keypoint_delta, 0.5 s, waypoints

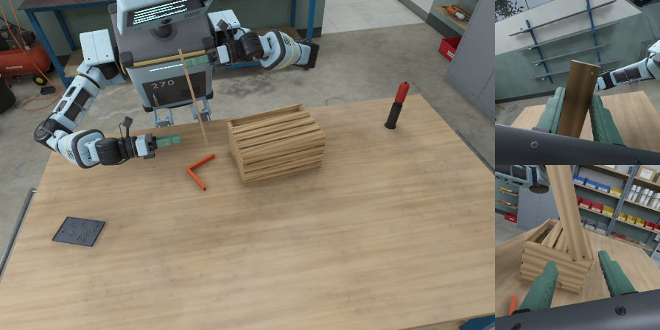R -262 686 774, 95 5 30, 28 -49 -82, 54. L -207 495 905, -95 6 -31, -25 48 84, 33. Base. Camera 931, -3 73 69, 100 4 0

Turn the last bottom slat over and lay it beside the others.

R376431464439620482476634493 L534464523560609466541646518 B500500500
